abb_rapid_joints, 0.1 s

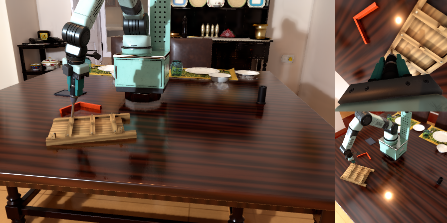R joints -1 47 -17 102 -3 43 18, 435 -175 146, -22 -21 -95, 42 86 -29, 31. Camera 1436 313 429, -94 -12 -33, -13 99 1
MoveAbsJ [-0.9,46.6,-16.9,101.8,-3.4,43.2,17.9], vmax, fine, tool0;
g_MoveTo 31.3;

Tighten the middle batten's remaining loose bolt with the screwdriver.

MoveAbsJ [-5.8,49.5,-19.5,99.1,-5.4,46.6,22.6], vmax, fine, tool0;
g_MoveTo 0.2;
